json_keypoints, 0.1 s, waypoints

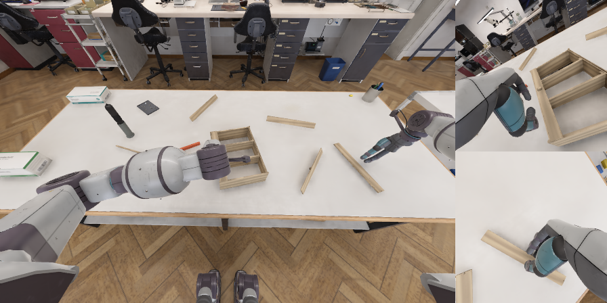R 614 -695 67, -21 62 -76, 25 -71 -65, 17, tips 21 40 153, 30 77 155, 6 77 155. L 519 60 151, 7 1 -100, -95 -30 -7, 10, tips 24 -37 133, 26 -79 136, 9 -55 93. Base. Camera 167 1 712, 59 1 -81, 2 -100 0
{"right": {"points": [638.7, -769.9, 158.0, 609.0, -682.4, 79.2, 618.2, -708.6, 55.2], "thumb": [21.2, 39.7, 153.4], "index": [30.1, 77.0, 154.9], "middle": [5.7, 76.9, 154.6]}, "left": {"points": [509.9, 58.3, 270.2, 504.4, 55.3, 149.5, 532.8, 64.2, 151.6], "thumb": [24.0, -36.6, 133.4], "index": [26.0, -79.3, 135.6], "middle": [8.8, -54.5, 92.8]}, "base": [0.0, 0.0, 0.000]}

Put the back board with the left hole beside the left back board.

{"right": {"points": [632.5, -773.2, 139.5, 602.9, -685.6, 60.8, 611.9, -712.1, 36.6], "thumb": [21.3, 39.4, 153.4], "index": [29.3, 76.8, 154.4], "middle": [5.7, 76.4, 154.6]}, "left": {"points": [510.4, 58.4, 269.4, 504.6, 55.4, 148.6, 533.6, 64.5, 150.9], "thumb": [24.2, -35.8, 133.5], "index": [25.8, -79.0, 135.5], "middle": [8.8, -54.9, 92.0]}, "base": [0.1, 0.0, 0.000]}
